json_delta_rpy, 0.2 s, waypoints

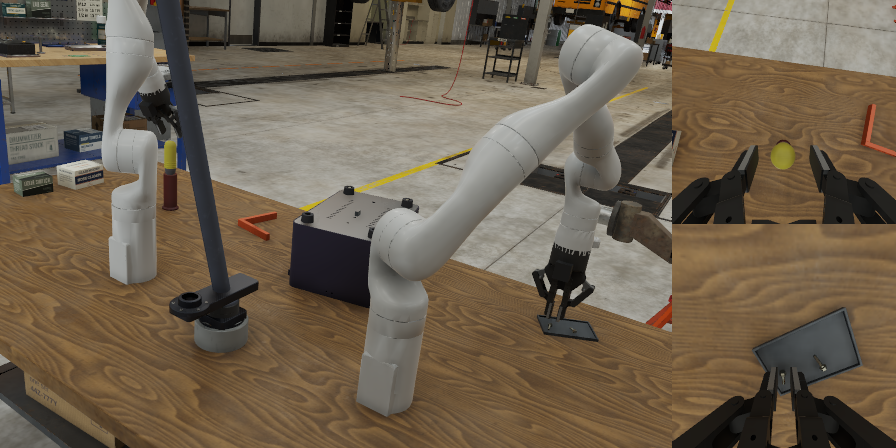R 529 -479 44, -6 0 -100, 5 -100 0, 14. L 406 618 239, 49 8 -87, 16 -99 0, 57. Camera -730 -706 627, 79 51 -35, 57 -82 10

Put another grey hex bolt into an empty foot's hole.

{"right": {"position": {"x": -1.0, "y": 0.2, "z": -5.1}}}
